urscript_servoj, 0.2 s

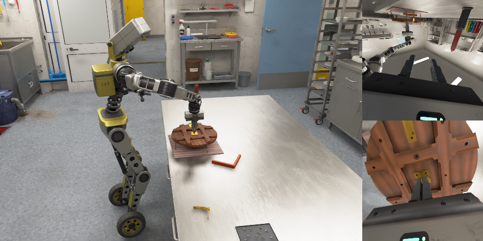R joints 95 66 -122 105 85 -63 -39, 400 -339 105, 1 1 -100, 98 -21 1, 3. L joints -23 38 16 89 -42 83 66, 319 295 150, 38 -92 7, 91 39 16, 40. Torso joints 446. Base. Camera -267 -1834 926, 33 85 -42, 93 -37 -1
servoj([1.6660, 1.1552, -2.1252, 1.8286, 1.4806, -1.0960, -0.6782]) # right
rq_move(249) # right
servoj([-0.4099, 0.6553, 0.2817, 1.5565, -0.7348, 1.4408, 1.1525]) # left
rq_move(163) # left
set_torso([0.446])
set_base([0.000, 0.000, 0.0000])

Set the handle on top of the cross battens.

servoj([1.6643, 1.1534, -2.1257, 1.8274, 1.4795, -1.0955, -0.6772]) # right
rq_move(247) # right
servoj([-0.4095, 0.6555, 0.2814, 1.5571, -0.7349, 1.4400, 1.1534]) # left
set_base([0.000, 0.000, 0.0002])
